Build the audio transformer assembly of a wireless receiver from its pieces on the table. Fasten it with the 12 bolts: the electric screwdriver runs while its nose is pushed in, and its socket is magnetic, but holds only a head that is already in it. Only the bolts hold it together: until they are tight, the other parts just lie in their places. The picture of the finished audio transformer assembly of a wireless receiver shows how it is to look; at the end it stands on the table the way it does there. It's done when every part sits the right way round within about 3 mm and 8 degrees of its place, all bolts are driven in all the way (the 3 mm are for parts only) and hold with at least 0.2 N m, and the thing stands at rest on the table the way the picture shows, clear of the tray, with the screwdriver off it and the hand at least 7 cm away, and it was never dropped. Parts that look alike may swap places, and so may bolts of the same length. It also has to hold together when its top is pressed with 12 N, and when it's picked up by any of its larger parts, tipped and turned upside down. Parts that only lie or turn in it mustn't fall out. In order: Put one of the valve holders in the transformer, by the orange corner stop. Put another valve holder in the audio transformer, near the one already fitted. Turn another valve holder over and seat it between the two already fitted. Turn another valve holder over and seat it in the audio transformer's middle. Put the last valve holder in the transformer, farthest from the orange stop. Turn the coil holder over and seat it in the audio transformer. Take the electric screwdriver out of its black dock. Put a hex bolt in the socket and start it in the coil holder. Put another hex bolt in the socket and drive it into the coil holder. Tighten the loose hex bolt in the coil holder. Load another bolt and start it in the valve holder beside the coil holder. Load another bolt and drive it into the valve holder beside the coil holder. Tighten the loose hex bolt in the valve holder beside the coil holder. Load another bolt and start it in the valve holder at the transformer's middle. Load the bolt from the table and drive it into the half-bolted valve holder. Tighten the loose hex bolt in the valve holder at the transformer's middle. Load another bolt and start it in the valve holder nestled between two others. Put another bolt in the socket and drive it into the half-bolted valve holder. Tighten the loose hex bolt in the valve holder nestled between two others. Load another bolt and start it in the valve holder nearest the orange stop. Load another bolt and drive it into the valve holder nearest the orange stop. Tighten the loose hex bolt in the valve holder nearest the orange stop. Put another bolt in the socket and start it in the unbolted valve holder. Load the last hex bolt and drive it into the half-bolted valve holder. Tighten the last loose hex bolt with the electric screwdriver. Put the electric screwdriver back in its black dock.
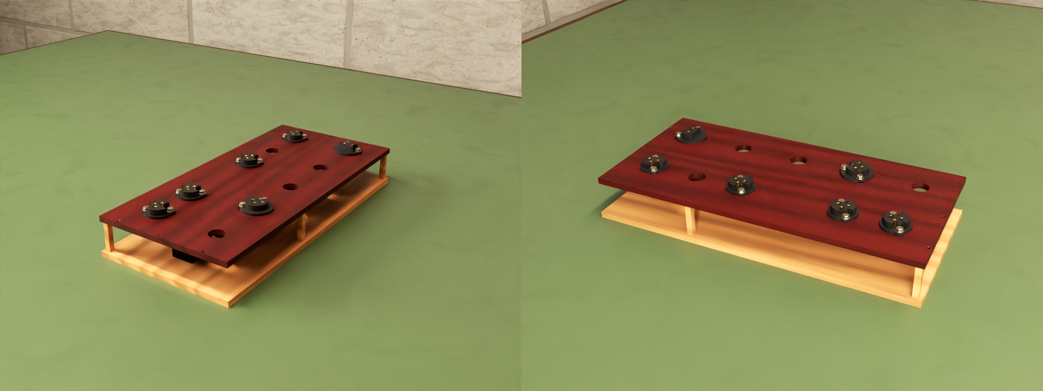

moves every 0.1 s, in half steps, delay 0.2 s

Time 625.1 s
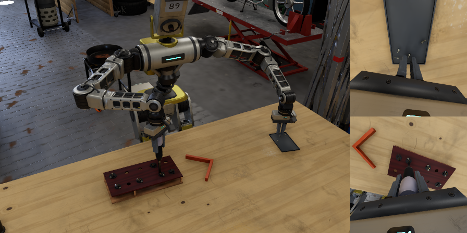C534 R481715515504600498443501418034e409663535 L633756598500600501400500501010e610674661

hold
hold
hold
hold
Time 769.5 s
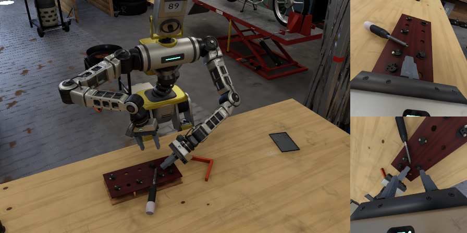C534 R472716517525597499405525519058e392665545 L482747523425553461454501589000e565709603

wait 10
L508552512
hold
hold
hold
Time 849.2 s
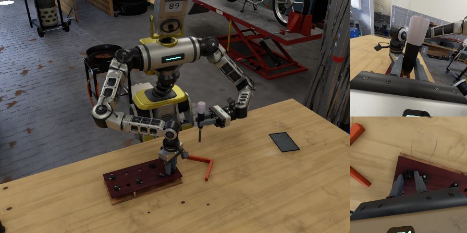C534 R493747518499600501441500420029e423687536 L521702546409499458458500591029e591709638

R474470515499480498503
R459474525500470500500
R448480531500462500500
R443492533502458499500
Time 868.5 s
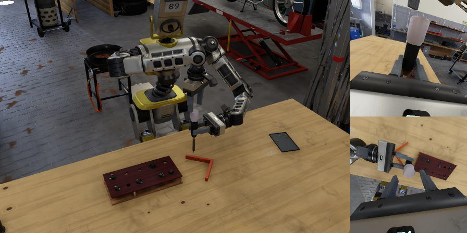C534 R517674529500600500442500418058e445632534 L513700528410501457457500590029e584708620

hold
hold
hold
hold
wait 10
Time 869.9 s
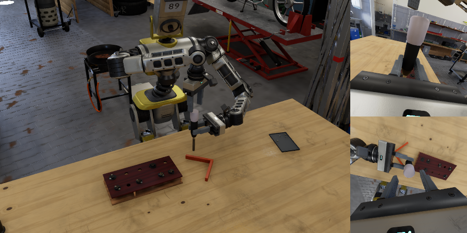C534 R517674529500600500442500418058e445631534 L513700528410501457457500590029e584708620

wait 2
R499506503
R497516504
R496530502
R498540501
R499546503502500499500
R499546503
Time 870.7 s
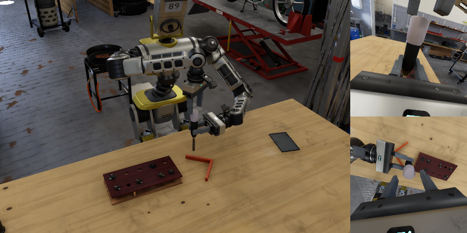C534 R516678529500600500442500418058e445633533 L513700528410501457457500590029e584708620

R496546502
R496542500
R497536499
R500528500
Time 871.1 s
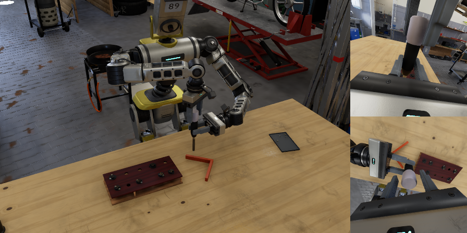C534 R516688529500600501442501418058e444638531 L513700528410501457457500590029e584708620

R498520501
R498510501
R501502502
hold
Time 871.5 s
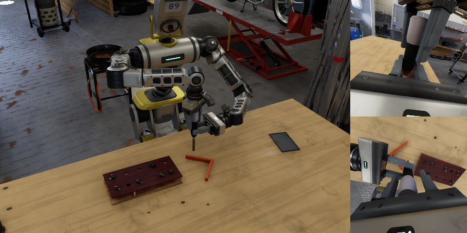C534 R516695529500600501442501418058e443641531 L513700528410501457457500590029e584708620

hold
hold
hold
hold
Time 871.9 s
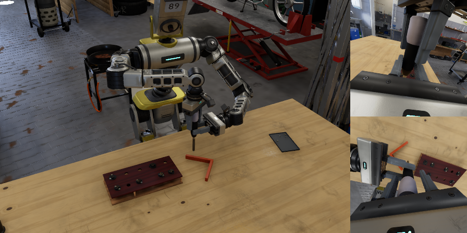C534 R516695529500600501442501418058e444642531 L513700528410501457457500590029e584708620

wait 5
R498500501500500500460
R498500501500500500460
R499498503500502500460
R498498501498502501490
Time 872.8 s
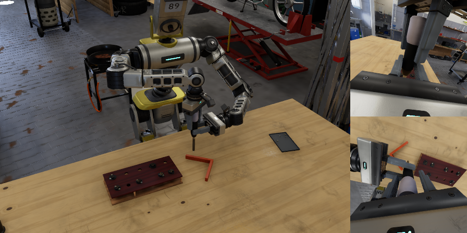C534 R516695529501600501442501418038e444642531 L513700528410501457457500590029e584708620

R498498501498500501490
R497498499498500501490 L501498502500500500500
hold
hold
R498500501
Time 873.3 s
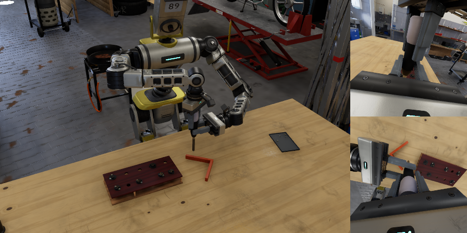C534 R516695529500600501442501418035e444642531 L513700528409501458458500591029e584708620

hold
hold
hold
hold
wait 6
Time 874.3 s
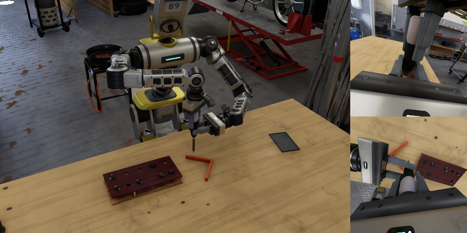C534 R516695529501600501442501419035e444642531 L513700527409501458458500591029e584708620

hold
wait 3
L499498503500500500519
hold
hold
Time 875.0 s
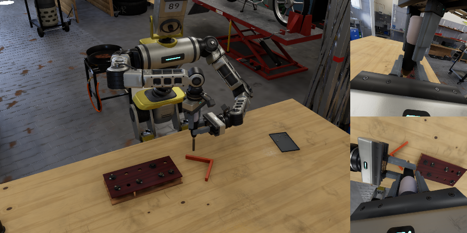C534 R516695529501600501442501419035e444642531 L513700527409501458458500591029e584708620

hold
L502502504
L504502504
L508500507
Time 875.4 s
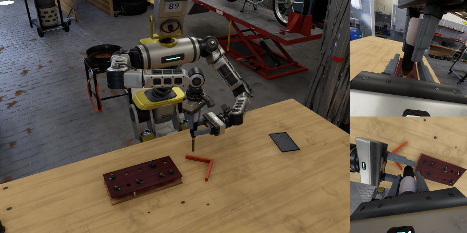C534 R516696529500600500442500419035e444642531 L513700528409501458458500591048e584708620

L519498511
L530502514
L536512518
L536528518502500499466
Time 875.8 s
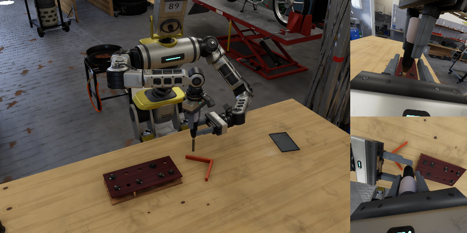C534 R516695529500600500442500419035e444642531 L517700529409501458458500591048e585708621

L533550517502500495500
L525568514504500491500
L514586506506500486500
L502590499507500483500
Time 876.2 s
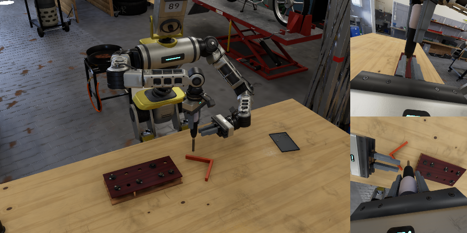C534 R516695529500600500442500419035e444642531 L524709533410503458458500591014e587709627

L487578493508500485500
L479560490507500487500
L478538491504500491500
L481520494502500495500
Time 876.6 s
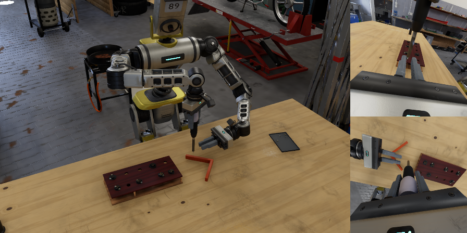C534 R516695529500600500442500419035e444642531 L524727532410515458458499591014e585711627

L486508498
L491502500499500498500
hold
L496498502
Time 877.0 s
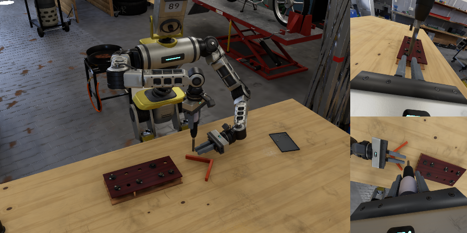C534 R516695529500600500442500419035e444642531 L520731531411519459458500591014e582712624

hold
hold
hold
hold
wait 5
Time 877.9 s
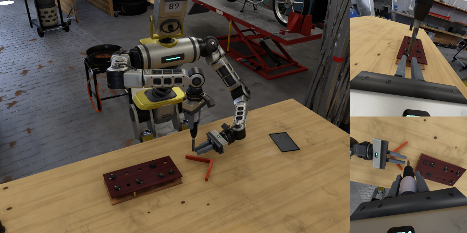C534 R516695529500600500442500419035e444642531 L520731531411519459458500591014e582712624

hold
hold
hold
hold
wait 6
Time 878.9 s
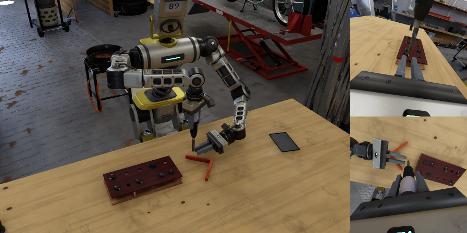C534 R516695529500600500442500419035e444642531 L520731531411519459458500591014e582712624

hold
hold
hold
hold
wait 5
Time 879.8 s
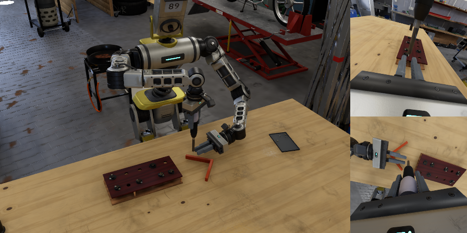C534 R516695529500600500442500419035e444642531 L520731531411519459458500591014e582712624

hold
hold
hold
hold
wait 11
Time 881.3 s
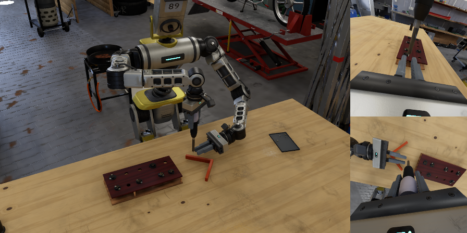C534 R516695529500600500442500419035e444642531 L520731531411519459458500591014e582712624

hold
hold
hold
hold
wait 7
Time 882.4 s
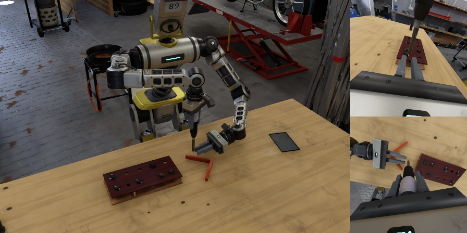C534 R516695529500600500442500419035e444642531 L520731531411519459458500591014e582712624

hold
hold
hold
hold
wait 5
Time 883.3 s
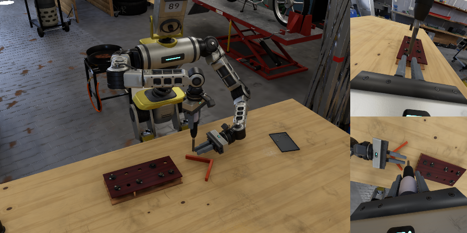C534 R516695529500600500442500419035e444642531 L520731531411519459458500591014e582712624

hold
hold
hold
hold
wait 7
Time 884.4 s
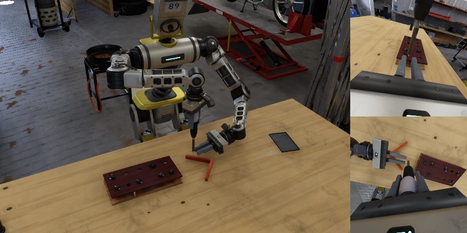C534 R516695529500600500442500419035e444642531 L520731531411519459458500591014e582712624

hold
hold
hold
hold
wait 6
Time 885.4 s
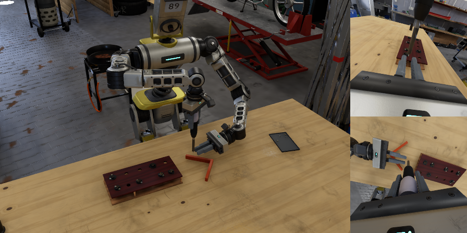C534 R516695529500600500442500419035e444642531 L520731531411519459458500591014e582712624

hold
hold
hold
hold
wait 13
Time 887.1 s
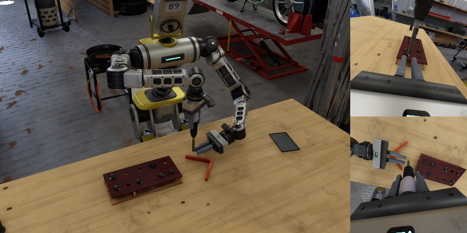C534 R516695529500600500442500419035e444642531 L520731531411519459458500591014e582712624

hold
hold
hold
hold
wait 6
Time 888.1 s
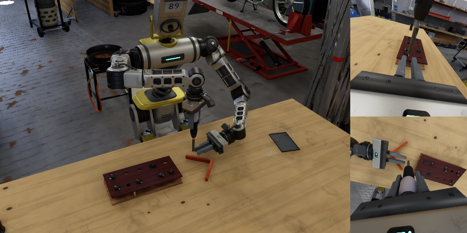C534 R516695529500600500442500419035e444642531 L520731531411519459458500591014e582712624

hold
hold
hold
hold
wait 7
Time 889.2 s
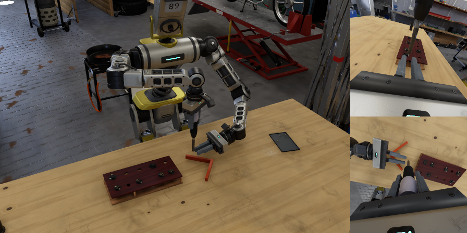C534 R516695529500600500442500419035e444642531 L520731531411519459458500591014e582712624

hold
hold
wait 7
L502498504
L507498505
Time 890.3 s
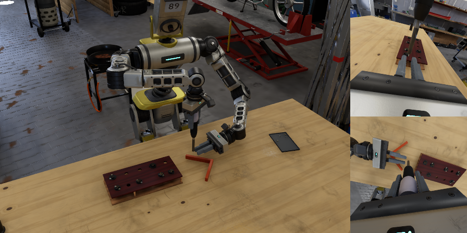C534 R516695529500600500442500419035e444642531 L520731531411519459458500591014e582712624

L519496511
R496496502 L531496518502500499500
R491496500 L551500530507498496500
R483498497 L568504542514498493494
